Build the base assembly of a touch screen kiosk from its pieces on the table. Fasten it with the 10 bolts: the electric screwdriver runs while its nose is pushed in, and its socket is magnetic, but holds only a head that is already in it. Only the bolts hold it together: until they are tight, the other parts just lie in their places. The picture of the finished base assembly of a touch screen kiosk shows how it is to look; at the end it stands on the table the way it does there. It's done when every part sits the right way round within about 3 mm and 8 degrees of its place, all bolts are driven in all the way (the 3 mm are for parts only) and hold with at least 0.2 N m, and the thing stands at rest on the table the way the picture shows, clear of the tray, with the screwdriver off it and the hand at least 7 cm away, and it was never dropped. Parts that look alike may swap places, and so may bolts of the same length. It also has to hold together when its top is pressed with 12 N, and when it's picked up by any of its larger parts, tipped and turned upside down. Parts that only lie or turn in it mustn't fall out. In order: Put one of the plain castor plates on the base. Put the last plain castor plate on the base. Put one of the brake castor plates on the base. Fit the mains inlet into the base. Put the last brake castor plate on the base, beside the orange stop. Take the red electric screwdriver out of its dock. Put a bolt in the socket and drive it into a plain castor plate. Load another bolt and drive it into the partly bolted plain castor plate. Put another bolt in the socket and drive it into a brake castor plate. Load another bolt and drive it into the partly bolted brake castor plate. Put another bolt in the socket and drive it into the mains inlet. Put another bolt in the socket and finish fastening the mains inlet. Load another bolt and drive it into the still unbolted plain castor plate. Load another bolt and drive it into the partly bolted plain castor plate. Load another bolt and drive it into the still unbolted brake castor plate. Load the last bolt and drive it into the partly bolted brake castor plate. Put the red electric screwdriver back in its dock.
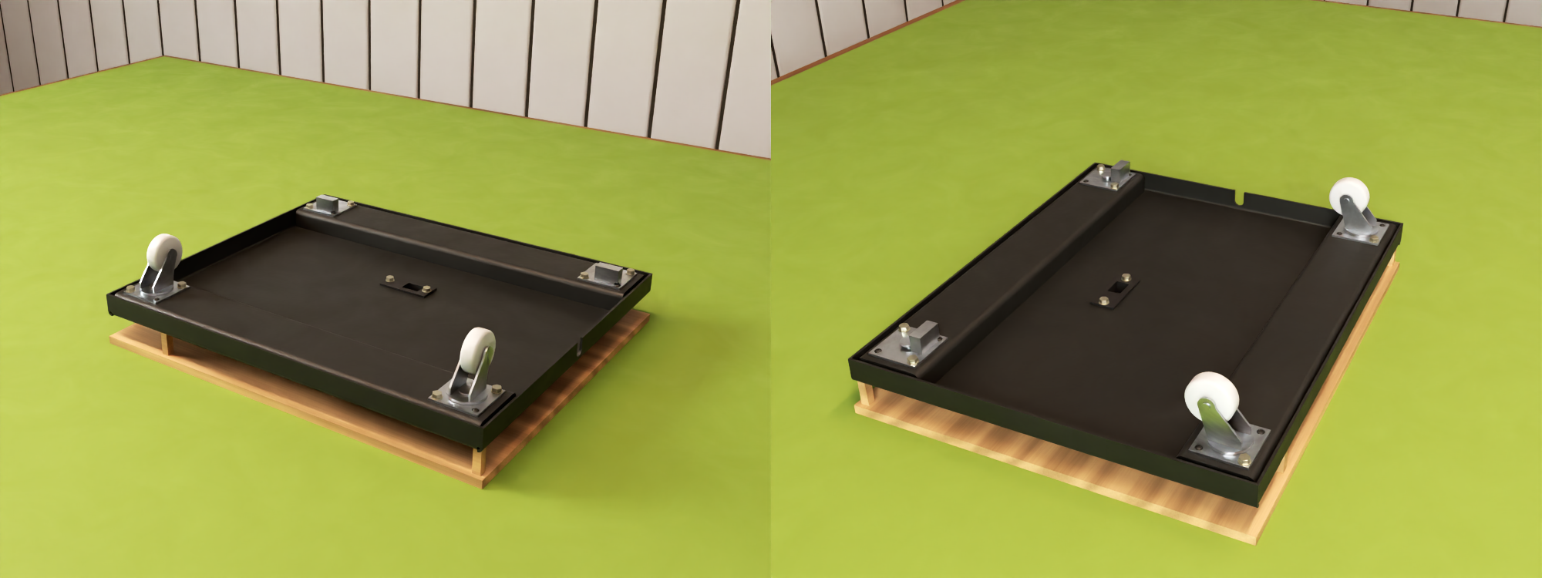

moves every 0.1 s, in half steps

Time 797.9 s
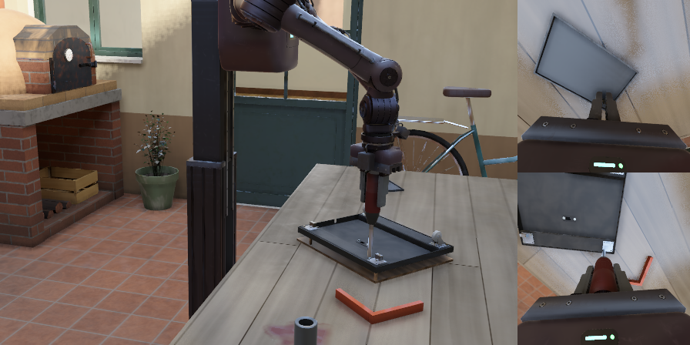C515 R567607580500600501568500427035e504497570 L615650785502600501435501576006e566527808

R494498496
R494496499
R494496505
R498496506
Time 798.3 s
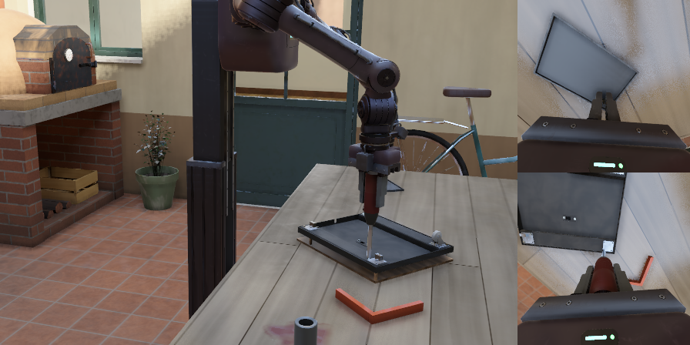C515 R566607580501600501568499427035e503497570 L615650785502600501435501576006e566527808

R502496504
R502496500
hold
R498496498
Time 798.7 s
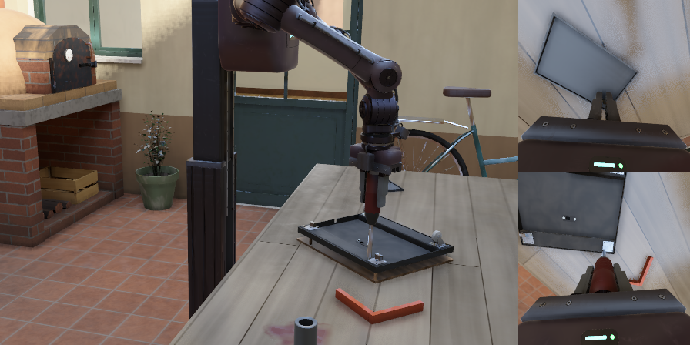C515 R567607580501600501568500427035e504497570 L615650785502600501435501576006e566527808

R496498498
R494498499
R496498504
hold
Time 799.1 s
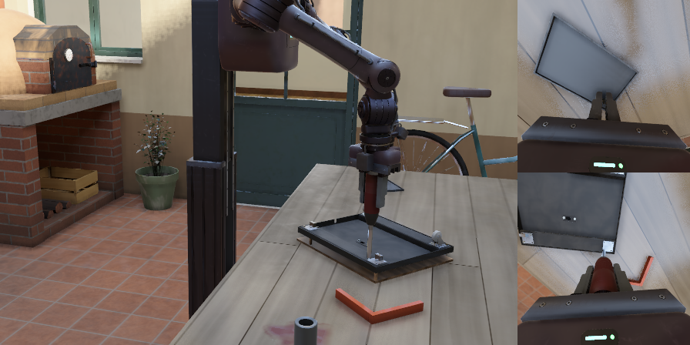C515 R566607580501600501568500427035e503498570 L615650785502600501435501576006e566527808

hold
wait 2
R500498500
hold
hold
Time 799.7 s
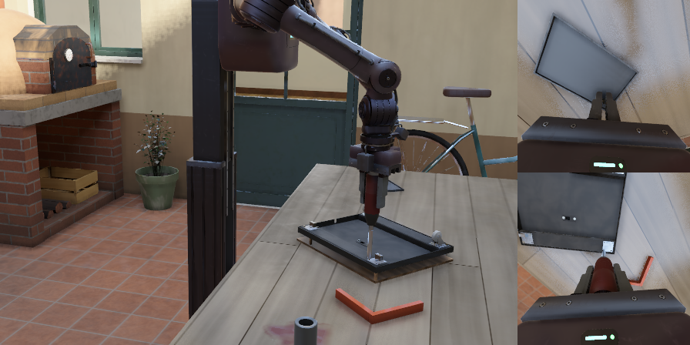C515 R567607580501600501568500427035e504498570 L615650785502600501435501576006e566527808

hold
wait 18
R498498502 L498500500
L494498498500508500500
R496500502 L491498493500516500500
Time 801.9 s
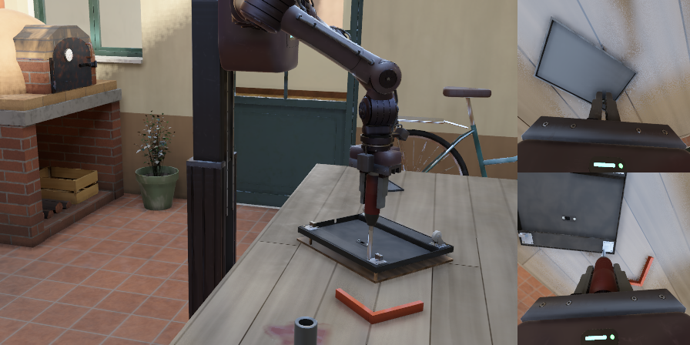C515 R567607580501600500568500427035e504498570 L614650785502600501438501579006e566527808

R496504500 L489498491500524498500
R498508500 L487498487500530498500
R498510500 L487498489500526500500
R498508500 L493500489500518500514
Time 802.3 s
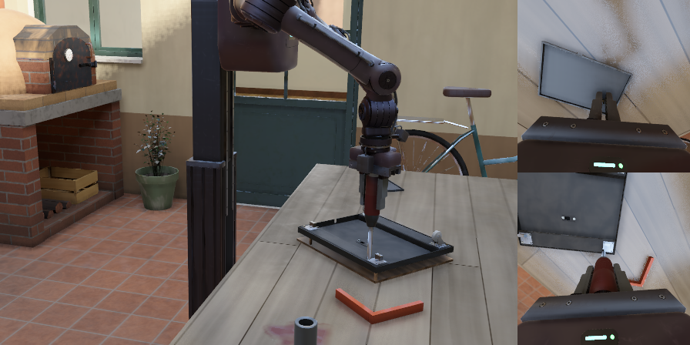C515 R567608580501600500568500427035e505498570 L612650783503600501454501589006e565526809

R498508500 L496500496500508500509
hold
hold
R496506500 L498500500500500500500
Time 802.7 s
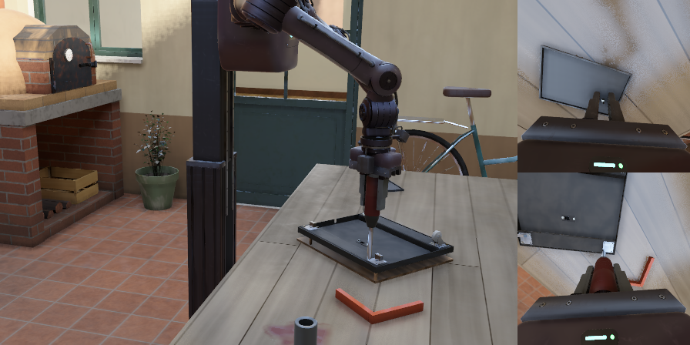C515 R567608580501600500568500427035e505498570 L612650782503600501456501590015e565526809

hold
hold
hold
hold
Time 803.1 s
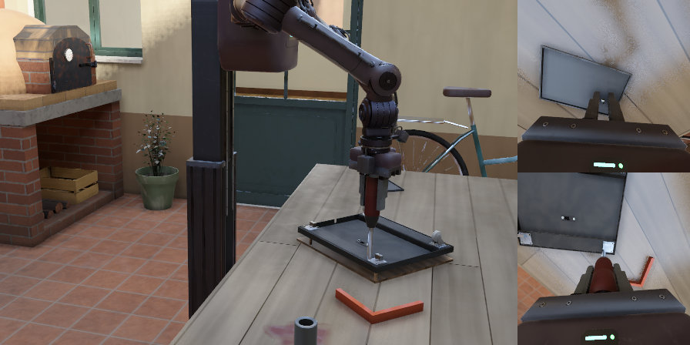C515 R567608580501600500568500427035e505498570 L612650782503600501456501590015e565527809

R496506500
hold
hold
R496506500
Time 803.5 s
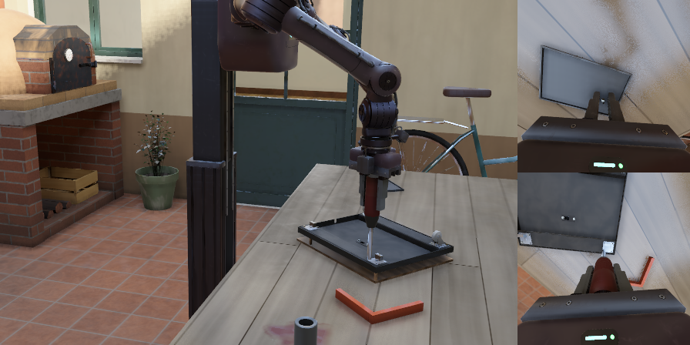C515 R567609580501600500568500427035e505498570 L612650782503600501456501590015e565527809

hold
R496508500
hold
R496506498
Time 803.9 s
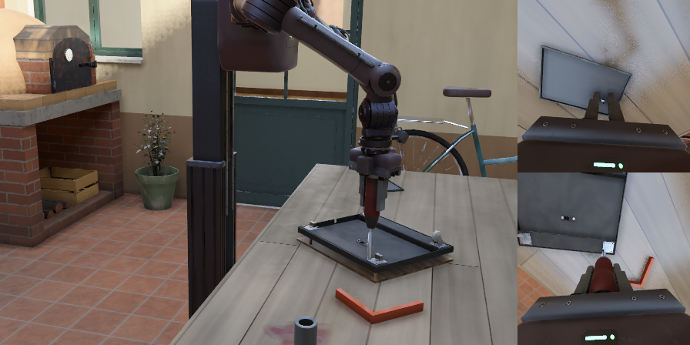C515 R567609580501600500568500427035e505498570 L612650782503600501456501590015e565527809

hold
hold
R498508500
hold
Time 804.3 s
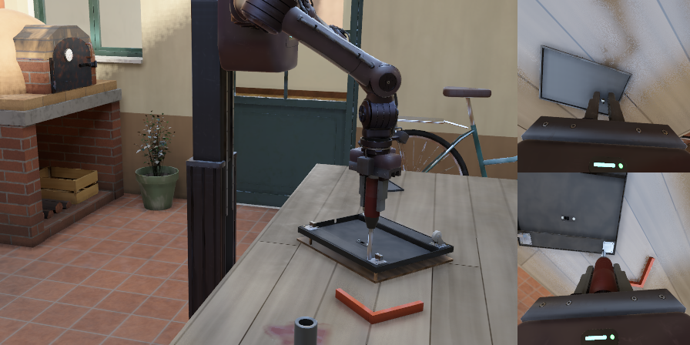C515 R567609580501600501568500427035e505498570 L612650782503600501456501590015e565527809

hold
hold
hold
R496506498
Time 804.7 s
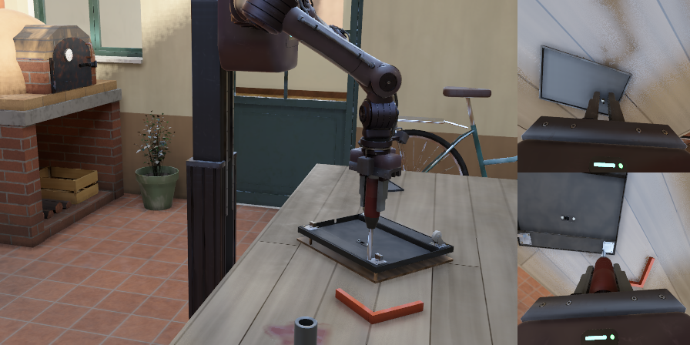C515 R567609580501600501568500427035e505498570 L612650782503600501456501590015e565527809

hold
hold
hold
R496506498
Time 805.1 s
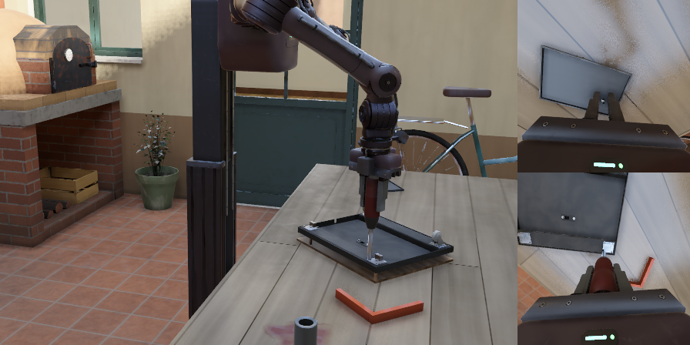C515 R567609580501600501568500427035e505498570 L612650782503600501456501590015e565527809

hold
hold
hold
hold
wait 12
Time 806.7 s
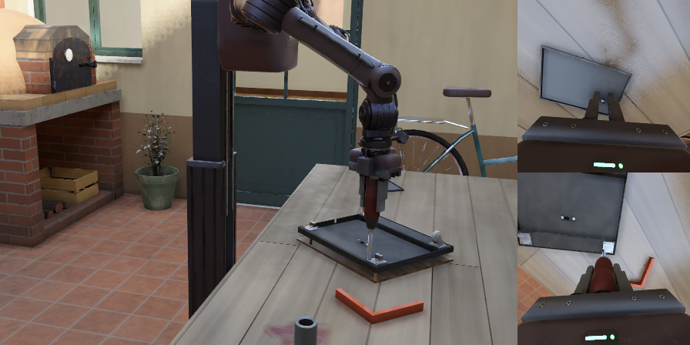C515 R567609580501600501568500427035e505498570 L612650782503600501456501590015e565527809

R498504498 L502498500500496500500
R498498500 L506498504500490500500
R498488500 L511498507500486500500
R496480500 L511498509500484500500
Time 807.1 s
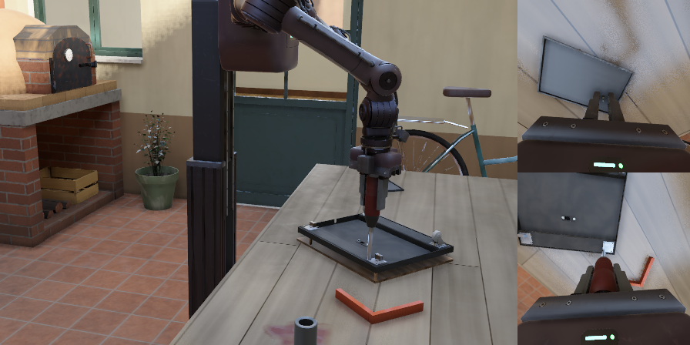C515 R567608580501600501568500427035e505498570 L614650783502600501449500586015e566527808

R496472502 L513498509500482498500
R496468504 L507500511500484500500
R496472504 L503502508500490500500
R498478502
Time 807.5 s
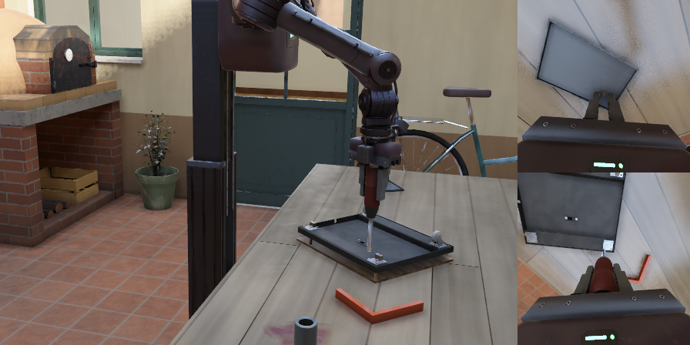C515 R566602580501600500568500427035e502497570 L616650785502600501441501581015e566528808

hold
hold
hold
hold
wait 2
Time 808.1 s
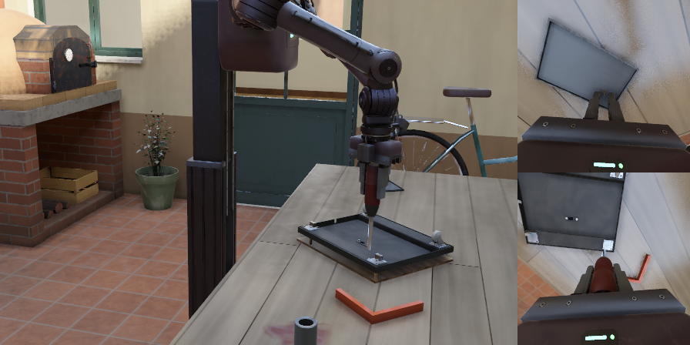C515 R566602580501600501568500427035e501497570 L616650785502600501441500581015e566528808

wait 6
L500500502500498500485
hold
hold
hold
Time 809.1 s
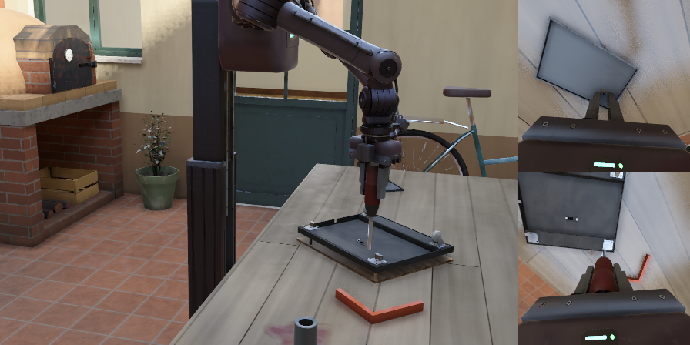C515 R566602580501600501568500427035e501497570 L616650785502600501441500580007e566528807

L498500500498502498500
L498500500
hold
hold
hold
